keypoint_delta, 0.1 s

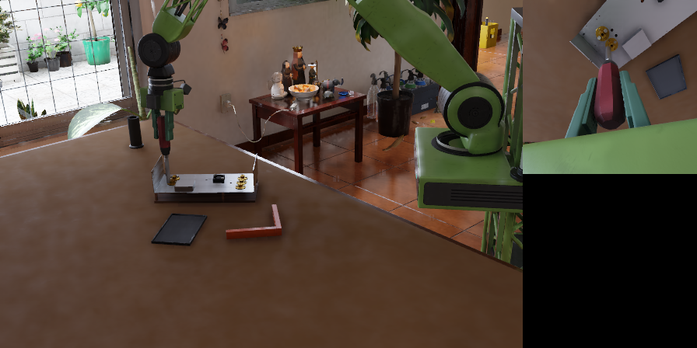R -286 565 1589, -4 100 -8, 86 0 -51, 28. Base. Camera 725, -2 39 92, 100 4 0

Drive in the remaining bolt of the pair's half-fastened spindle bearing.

R500501500524500486476500514 B500500500
